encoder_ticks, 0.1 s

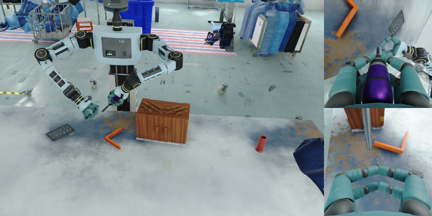R joints 62 60 -99 107 -74 23 -141, 434 -97 843, 20 72 -67, 96 -28 -2, 0, tips 19 -5 108, 19 5 108, -19 6 108, -19 -6 108. L joints 85 39 -96 96 -61 57 -44, 448 14 972, -18 -61 -77, 9 -79 61, 10, tips 18 13 130, 19 -13 130, -19 -7 130, -19 6 130. Torso joints 727. Base. Camera 1777 289 1832, -83 2 -56, -1 100 5
2758,2727,921,3269,1202,2307,440,0,19,-5,108,19,5,108,-19,6,108,-19,-6,108,3015,2494,953,3141,1359,2701,1551,10,18,13,130,19,-13,130,-19,-7,130,-19,6,130,727,0,0,2048

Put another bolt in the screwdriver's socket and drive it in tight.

2708,2710,945,3249,1240,2280,365,0,19,-2,106,19,2,105,-19,1,104,-19,-1,104,3003,2481,947,3139,1347,2682,1557,0,17,-13,114,24,28,95,-12,19,113,-12,-22,111,727,0,0,2048
